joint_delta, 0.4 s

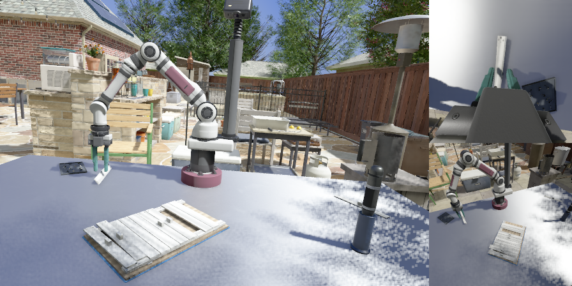R joints 81 41 104 -10 41 -101, 63 -398 41, 0 0 -100, 16 -99 0, 28. Camera 1064 57 396, -98 -1 -21, -3 100 7

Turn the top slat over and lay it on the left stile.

R499504500500494503500
